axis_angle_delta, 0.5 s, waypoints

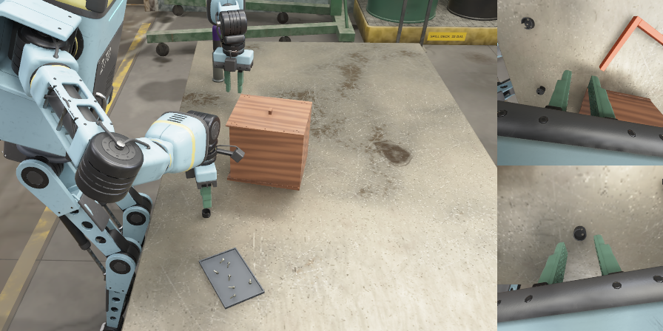R 360 -244 63, 0 0 -100, 24 -97 0, 40. L 413 173 151, 0 0 -100, 98 -20 0, 26. Base. Camera 491 -1191 881, -2 80 -60, 100 2 0

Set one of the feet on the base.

right position: 0.0 0.0 -1.1; rotation: 0.03 -1.00 0.05 0.3
left position: -1.5 3.0 -2.8; rotation: 0.35 0.89 0.29 0.1
base: 0.0 0.0 0.0
